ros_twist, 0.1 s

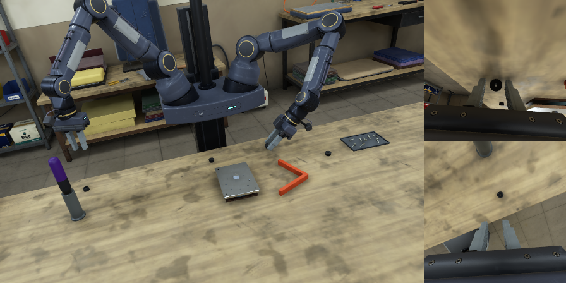R 346 -546 173, 1 0 -100, -34 -94 -1, 26. L 372 151 17, -11 -65 -75, 99 -17 0, 34. Base. Camera 1398 -246 688, -85 14 -50, 23 97 -12

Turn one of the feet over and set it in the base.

right_twist: {linear: {x: 0.000, y: 0.000, z: 0.000}, angular: {x: 0.00, y: 0.00, z: 0.00}}
right_gripper: {position: 0.026}
left_twist: {linear: {x: 0.000, y: 0.000, z: 0.000}, angular: {x: 0.00, y: 0.00, z: 0.00}}
left_gripper: {position: 0.035}
cmd_vel: {linear: {x: 0.000, y: 0.000}, angular: {z: 0.00}}
